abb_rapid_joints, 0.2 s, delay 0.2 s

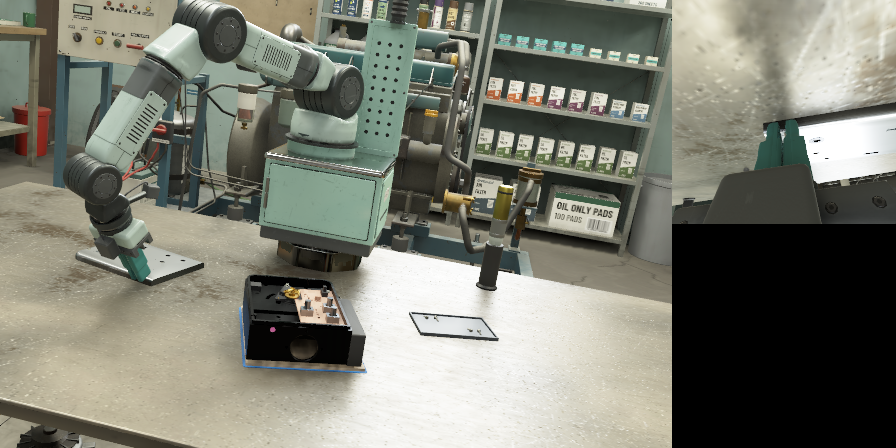R joints 26 69 -7 81 1 62 -14, 364 -266 26, -50 18 -85, -30 -95 -2, 6. Camera 1536 284 501, -95 -16 -26, -20 97 14
MoveAbsJ [25.8,69.3,-6.9,80.7,0.9,62.0,-13.6], vmax, fine, tool0;
g_MoveTo 6.0;

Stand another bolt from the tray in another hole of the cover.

MoveAbsJ [25.8,69.7,-6.8,80.6,1.0,61.6,-13.5], vmax, fine, tool0;
g_MoveTo 0.0;
